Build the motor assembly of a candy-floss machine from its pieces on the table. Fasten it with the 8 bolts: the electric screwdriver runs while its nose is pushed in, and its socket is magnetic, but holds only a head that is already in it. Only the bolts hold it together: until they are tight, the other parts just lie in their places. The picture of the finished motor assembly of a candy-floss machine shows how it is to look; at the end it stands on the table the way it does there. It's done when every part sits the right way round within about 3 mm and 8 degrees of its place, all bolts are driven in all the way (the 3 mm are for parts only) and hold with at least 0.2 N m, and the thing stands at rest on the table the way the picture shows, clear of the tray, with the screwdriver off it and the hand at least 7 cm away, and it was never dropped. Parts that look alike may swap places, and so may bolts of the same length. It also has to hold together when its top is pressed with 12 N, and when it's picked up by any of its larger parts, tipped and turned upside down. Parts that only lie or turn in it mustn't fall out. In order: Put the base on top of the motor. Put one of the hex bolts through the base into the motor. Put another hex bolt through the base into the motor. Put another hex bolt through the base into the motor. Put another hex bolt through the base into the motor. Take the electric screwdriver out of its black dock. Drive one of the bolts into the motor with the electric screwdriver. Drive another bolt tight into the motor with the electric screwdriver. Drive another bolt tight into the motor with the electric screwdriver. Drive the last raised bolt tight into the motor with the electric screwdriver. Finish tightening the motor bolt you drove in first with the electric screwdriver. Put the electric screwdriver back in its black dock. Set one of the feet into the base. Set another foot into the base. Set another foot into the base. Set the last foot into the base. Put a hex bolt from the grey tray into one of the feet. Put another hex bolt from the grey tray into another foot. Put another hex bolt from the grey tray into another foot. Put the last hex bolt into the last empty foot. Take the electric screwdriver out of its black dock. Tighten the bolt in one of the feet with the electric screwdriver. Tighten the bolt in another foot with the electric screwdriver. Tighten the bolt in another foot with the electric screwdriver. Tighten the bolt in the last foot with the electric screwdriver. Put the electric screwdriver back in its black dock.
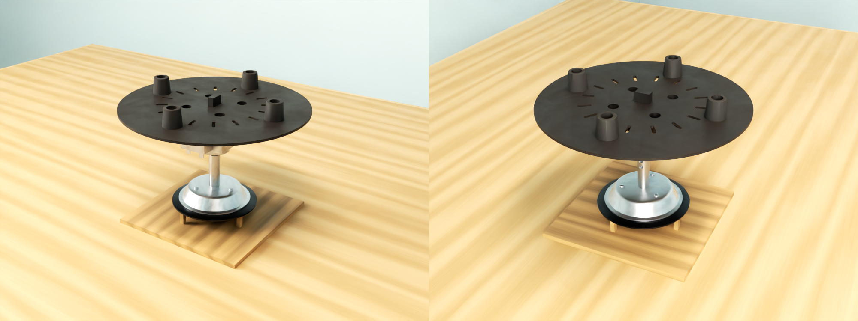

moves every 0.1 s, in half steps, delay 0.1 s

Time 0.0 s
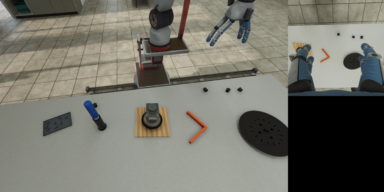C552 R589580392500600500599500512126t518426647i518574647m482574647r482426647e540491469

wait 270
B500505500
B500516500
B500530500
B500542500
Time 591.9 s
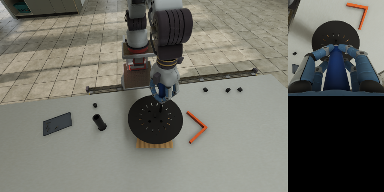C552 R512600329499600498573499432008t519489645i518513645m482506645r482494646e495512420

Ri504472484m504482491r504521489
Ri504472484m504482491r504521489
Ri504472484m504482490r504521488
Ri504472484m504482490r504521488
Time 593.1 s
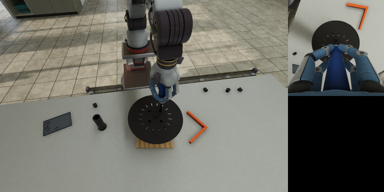C552 R512600329499600498573499432008t519489645i518513645m482506645r482494646e495512420

Ri504472484m504482490r504521488
Ri504472484m504482490r504521488
Ri504472484m504482490r504521488
Ri504472484m504482490r504521488
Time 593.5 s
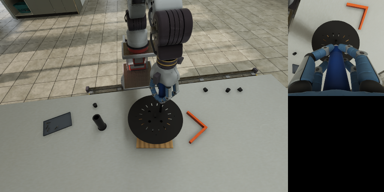C552 R512600329499600498573499432008t519489645i518513645m482506645r482494646e495512420

Ri504472484m504482490r504521488
Ri504472484m504482491r504521489
Ri504472484m504482491r504521489
Ri504472484m504482490r504521488
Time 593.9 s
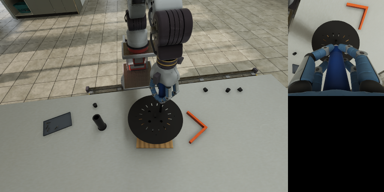C552 R512600329499600498573499432008t519489645i518513645m482506645r482494646e495512420

Ri504472484m504482490r504521488
Ri504472484m504482490r504521488
Ri504472484m504482490r504521488
Ri504472484m504482490r504521488
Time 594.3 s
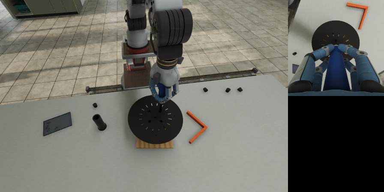C552 R512600329499600498573499432008t519489645i518513645m482506645r482494646e495512420

Ri504472484m504482490r504521488
Ri504472484m504482490r504521488
Ri504472484m504482491r504521489
Ri504472484m504482491r504521489
